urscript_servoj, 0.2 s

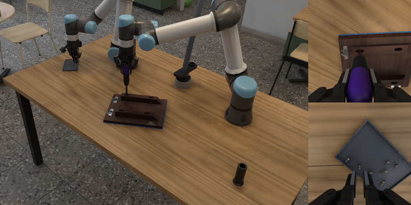R joints -65 -7 145 138 90 117, 311 -647 814, 0 0 -100, -4 -100 0, 12. L joints 48 19 88 108 90 78, 368 -128 968, 1 0 -100, -50 87 0, 31. Camera 1465 943 1866, -63 -50 -59, -64 77 4
servoj([-1.1378, -0.1215, 2.5271, 2.4024, 1.5719, 2.0427]) # right
rq_move(220) # right
servoj([0.8459, 0.3324, 1.5418, 1.8816, 1.5752, 1.3689]) # left
rq_move(161) # left

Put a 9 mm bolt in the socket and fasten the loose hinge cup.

servoj([-1.1346, -0.1137, 2.5286, 2.4119, 1.5719, 2.0458]) # right
servoj([0.8454, 0.3344, 1.5533, 1.8952, 1.5752, 1.3684]) # left
rq_move(192) # left
